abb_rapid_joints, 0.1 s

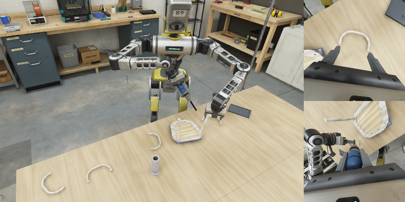R joints 88 29 -83 111 89 -62 93, 398 52 256, 10 56 -82, -14 -81 -57, 35. L joints 75 42 -93 83 91 -98 -154, 409 256 76, -41 11 -91, 27 96 0, 84. Torso joints 409. Base. Camera 1369 -120 907, -80 -1 -60, -3 100 2
T_ROB_R: MoveAbsJ [87.9,28.5,-82.8,111.1,89.1,-61.7,92.6], vmax, fine, tool0;
T_ROB_R: g_MoveTo 34.6;
T_ROB_L: MoveAbsJ [74.8,41.9,-93.0,83.2,91.1,-98.3,-153.6], vmax, fine, tool0;
T_ROB_L: g_MoveTo 83.7;
Set_torso [408.9];
Set_base [0.0,0.0,0.0];

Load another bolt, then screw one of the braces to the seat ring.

T_ROB_R: MoveAbsJ [87.9,28.6,-82.7,111.2,89.1,-61.6,92.7], vmax, fine, tool0;
T_ROB_R: g_MoveTo 24.8;
T_ROB_L: MoveAbsJ [74.3,42.6,-93.1,83.9,90.8,-97.8,-153.5], vmax, fine, tool0;
